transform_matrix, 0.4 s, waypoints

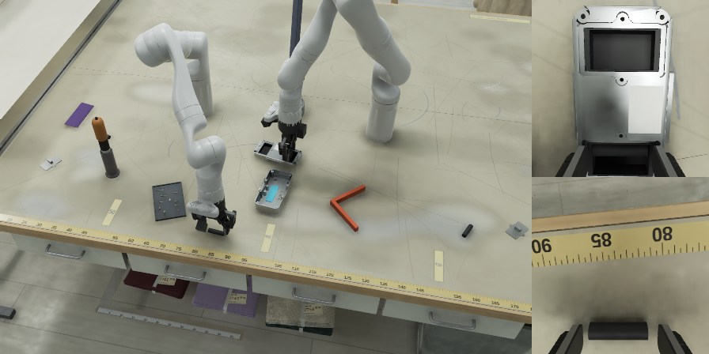R 609 -120 31, 0 0 -100, -10 -100 0, 62. L 250 38 43, 0 0 -100, -98 20 0, 54. Camera 1592 259 1328, -68 -15 -72, -21 98 -1
right matrix: 0.995 -0.096 -0.001 0.609 -0.096 -0.995 0.001 -0.120 -0.001 -0.001 -1.000 0.031; gripper: 0.062
left matrix: -0.195 -0.981 0.003 0.250 -0.981 0.195 0.003 0.038 -0.004 -0.003 -1.000 0.043; gripper: 0.054

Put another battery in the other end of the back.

right matrix: 0.995 -0.097 0.000 0.609 -0.097 -0.995 0.002 -0.119 0.000 -0.002 -1.000 0.032; gripper: 0.045
left matrix: -0.195 -0.981 0.003 0.250 -0.981 0.195 0.003 0.038 -0.003 -0.003 -1.000 0.043
